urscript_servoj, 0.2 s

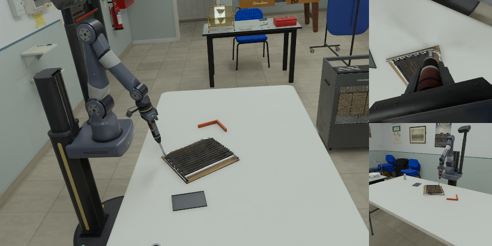R joints 11 12 131 8 27 -53, 325 -36 183, 19 2 -98, -57 82 -9, 37. Torso joints 530. Base. Camera 680 -1421 986, -13 87 -48, 99 9 -10
servoj([0.1863, 0.2069, 2.2840, 0.1341, 0.4650, -0.9166])
rq_move(169)
set_torso([0.530])
set_base([0.000, 0.000, 0.0000])

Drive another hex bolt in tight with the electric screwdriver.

servoj([0.1653, 0.2299, 2.2358, 0.0930, 0.5299, -0.8579])
rq_move(254)
